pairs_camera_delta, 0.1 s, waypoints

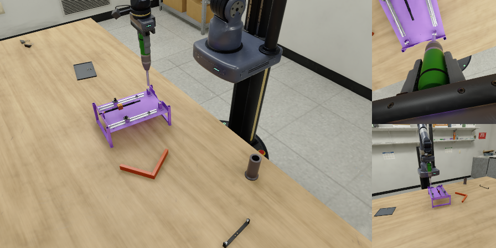R -153 -283 1122, 0 74 68, -50 -58 64, 37. Base. Camera 842, 1 -74 -67

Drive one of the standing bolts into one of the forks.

position x=-6 y=-4 z=+2 rotation rx=+0.2 ry=-0.3 rz=+0.4 grip=-37 | base forward=+0 left=+1 turn_left=+0.0
